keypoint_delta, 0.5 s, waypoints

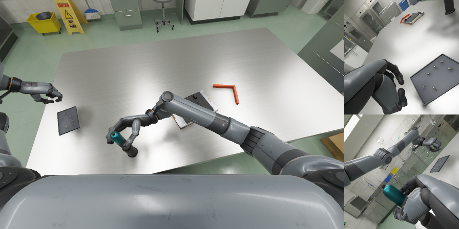R -182 442 143, -30 1 -95, -95 0 30, 42, tips 18 27 123, 26 79 125, 6 91 125, -17 94 121. L -601 544 394, 0 100 0, -89 0 -46, 0, tips 17 -34 107, 25 -59 109, 6 -44 75, -13 -40 67. Base. Head 0 60. Camera 611, 0 87 50, 100 0 0

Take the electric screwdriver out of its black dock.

R486500452531500490467500511t499473501i501513499m500502500r500500500 L500500500504500502496500498t500500500i500499500r500500500 B500500500 E499500
